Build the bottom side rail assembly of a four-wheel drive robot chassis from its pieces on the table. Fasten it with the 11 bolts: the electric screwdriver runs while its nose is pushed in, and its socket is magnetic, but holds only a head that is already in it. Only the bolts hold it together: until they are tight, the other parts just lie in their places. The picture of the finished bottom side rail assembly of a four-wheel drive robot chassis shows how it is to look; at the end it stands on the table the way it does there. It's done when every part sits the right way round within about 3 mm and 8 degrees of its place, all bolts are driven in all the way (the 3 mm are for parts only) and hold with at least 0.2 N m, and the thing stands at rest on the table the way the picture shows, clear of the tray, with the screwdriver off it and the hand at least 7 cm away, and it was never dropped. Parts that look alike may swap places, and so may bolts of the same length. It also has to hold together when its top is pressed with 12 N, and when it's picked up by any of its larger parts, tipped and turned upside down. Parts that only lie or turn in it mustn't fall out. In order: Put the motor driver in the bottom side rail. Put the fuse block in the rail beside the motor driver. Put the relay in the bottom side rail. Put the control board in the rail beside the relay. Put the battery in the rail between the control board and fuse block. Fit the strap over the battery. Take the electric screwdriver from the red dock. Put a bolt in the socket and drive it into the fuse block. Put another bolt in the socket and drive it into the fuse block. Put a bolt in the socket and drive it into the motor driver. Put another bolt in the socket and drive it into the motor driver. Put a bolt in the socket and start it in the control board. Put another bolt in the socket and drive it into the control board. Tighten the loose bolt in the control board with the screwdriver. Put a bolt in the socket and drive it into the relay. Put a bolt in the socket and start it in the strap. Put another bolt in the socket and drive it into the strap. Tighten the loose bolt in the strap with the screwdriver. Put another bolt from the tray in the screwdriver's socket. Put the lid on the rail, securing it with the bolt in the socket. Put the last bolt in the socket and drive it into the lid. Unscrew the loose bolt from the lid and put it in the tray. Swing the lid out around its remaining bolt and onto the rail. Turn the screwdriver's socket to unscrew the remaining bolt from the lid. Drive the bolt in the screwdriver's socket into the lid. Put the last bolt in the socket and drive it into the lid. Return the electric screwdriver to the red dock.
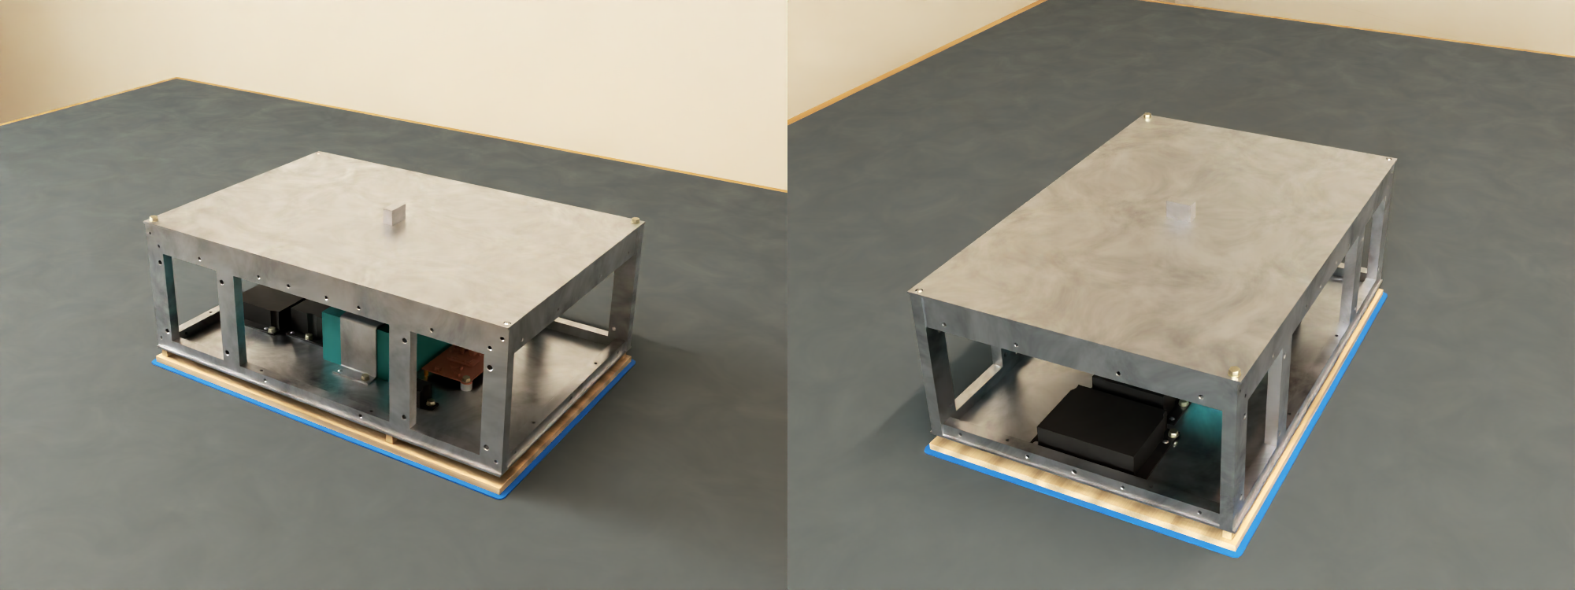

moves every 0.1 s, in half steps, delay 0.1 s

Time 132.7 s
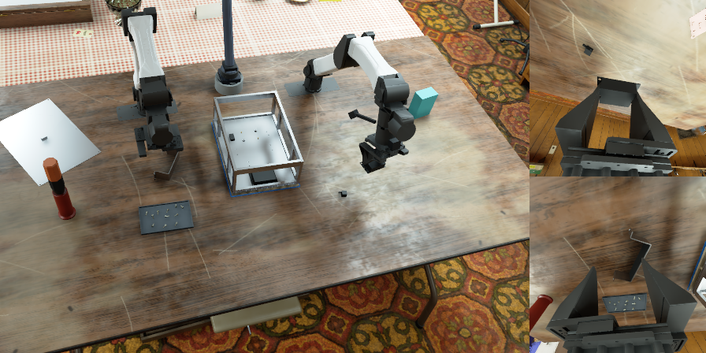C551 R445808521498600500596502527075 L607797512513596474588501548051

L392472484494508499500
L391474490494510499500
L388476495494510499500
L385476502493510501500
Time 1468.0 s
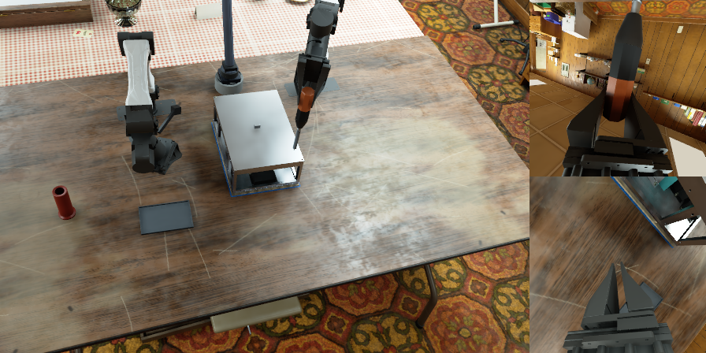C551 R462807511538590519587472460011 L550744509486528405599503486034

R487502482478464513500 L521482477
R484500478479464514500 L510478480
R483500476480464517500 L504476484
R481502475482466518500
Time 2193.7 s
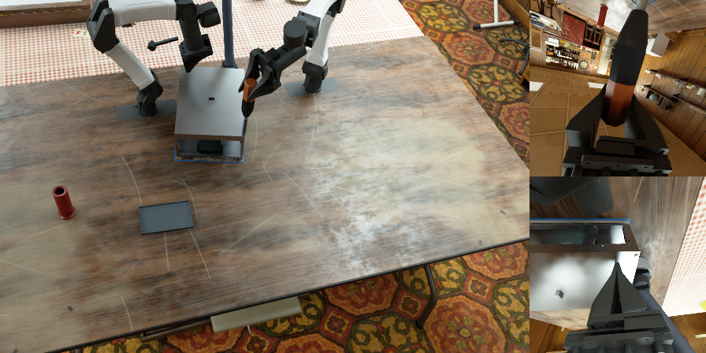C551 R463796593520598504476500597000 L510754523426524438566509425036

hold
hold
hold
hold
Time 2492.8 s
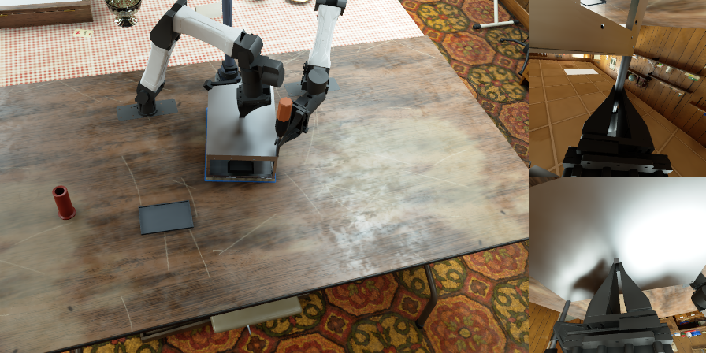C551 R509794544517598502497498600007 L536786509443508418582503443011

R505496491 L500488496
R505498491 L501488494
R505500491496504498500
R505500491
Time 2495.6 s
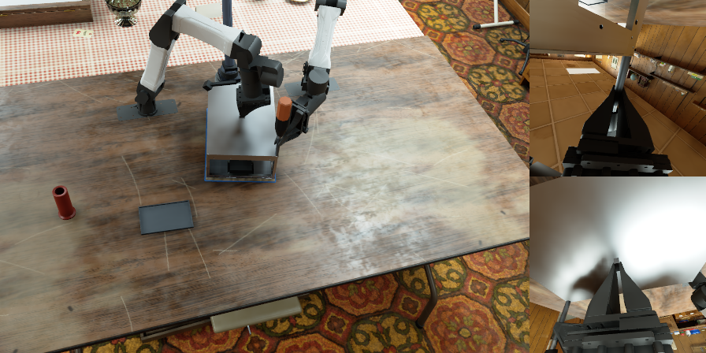C551 R509795545518598502497498600007 L536786509442506419582502442011

hold
hold
hold
hold
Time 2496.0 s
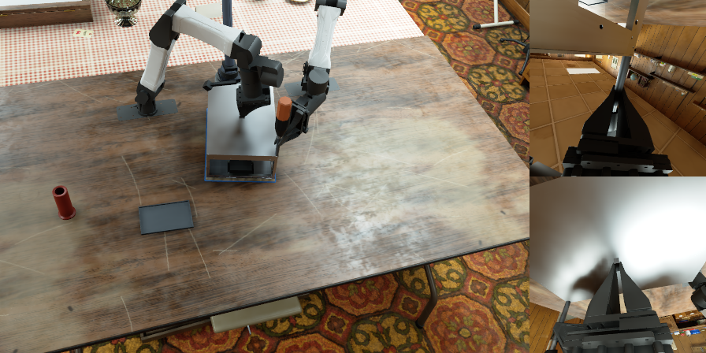C551 R509795545518598502497498600007 L536786509442506419582502442011

hold
hold
hold
hold
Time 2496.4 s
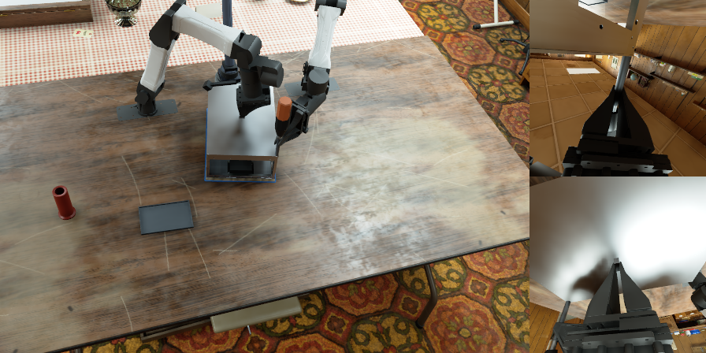C551 R509795545518598502497498600007 L536786509442506419582502442011

hold
hold
hold
hold
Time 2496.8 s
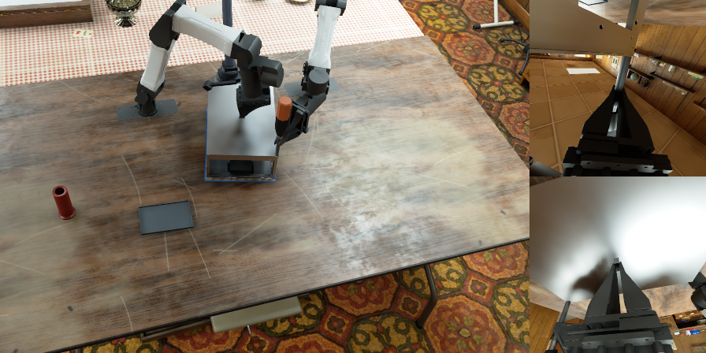C551 R509795545518598502497498600007 L536786509442506419582502442011

hold
hold
hold
hold
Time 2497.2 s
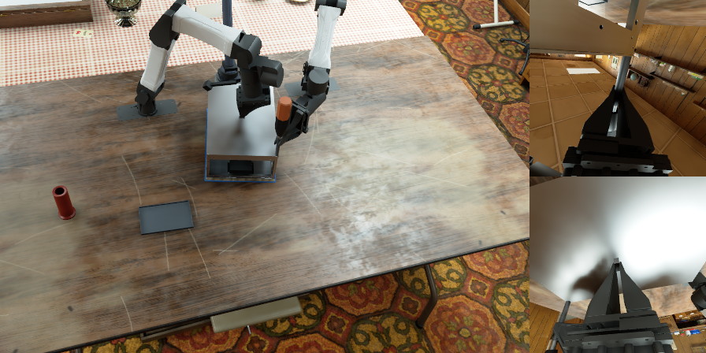C551 R509795545518598502497498600007 L536786509442506419581502442011

hold
hold
hold
hold
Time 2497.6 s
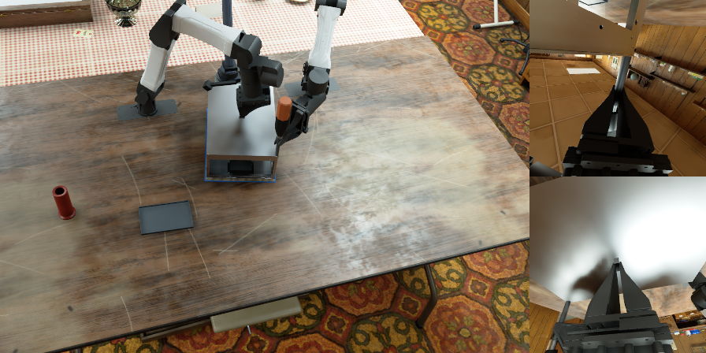C551 R509795545518598502497498600007 L536786509442506419581502442011

hold
hold
hold
hold
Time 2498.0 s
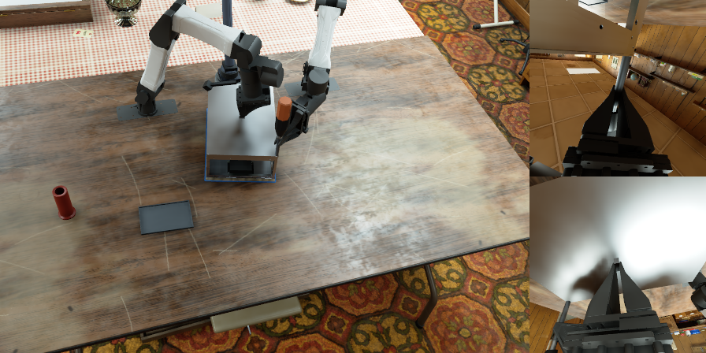C551 R509795545518598502497498600007 L536786509442506419581502442011

hold
hold
hold
hold
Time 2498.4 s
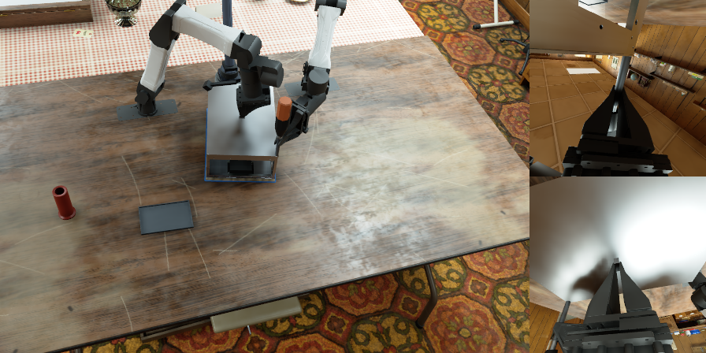C551 R509795545518598502497498600007 L536786509442506419581502442011

hold
hold
hold
hold
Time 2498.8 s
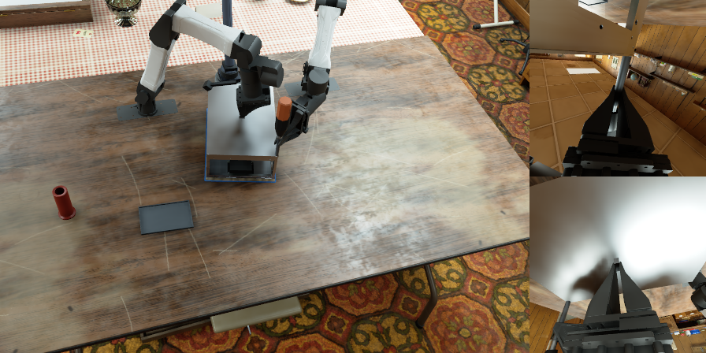C551 R509795545518598502497498600007 L536786509442506419581502442011

hold
hold
hold
hold
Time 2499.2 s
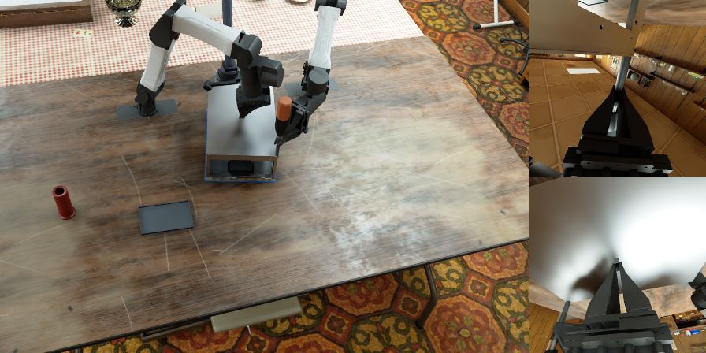C551 R509795545518598502497498600007 L536786509442506419581502442011

hold
hold
hold
hold
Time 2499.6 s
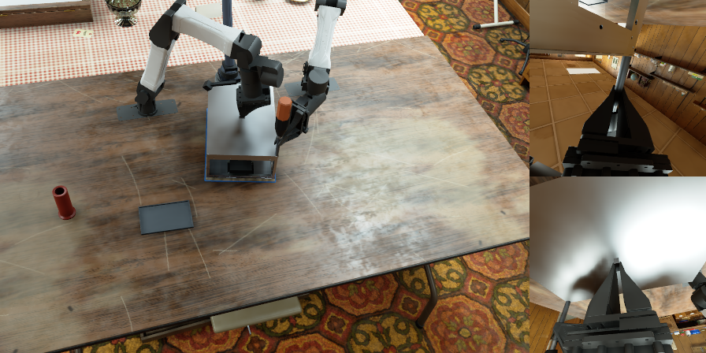C551 R509795545518598502497498600007 L536786509442506419581502442011

hold
hold
hold
hold
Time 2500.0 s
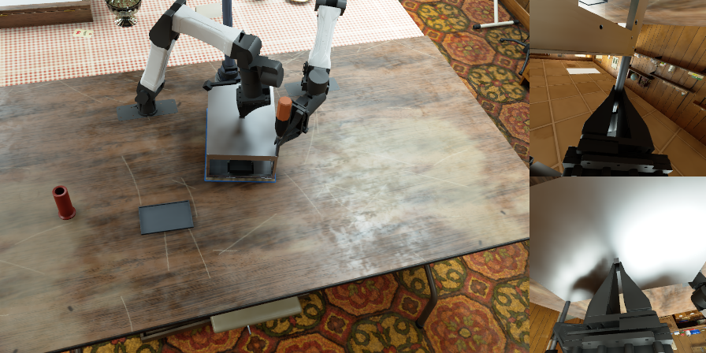C551 R509795545518598502497498600007 L536786509442506419581502442011

hold
hold
hold
hold
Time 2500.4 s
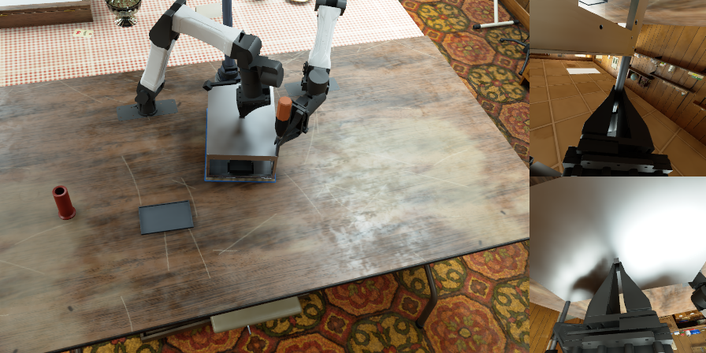C551 R509795545518598502497498600007 L536786509442506419581502442011

hold
hold
hold
hold
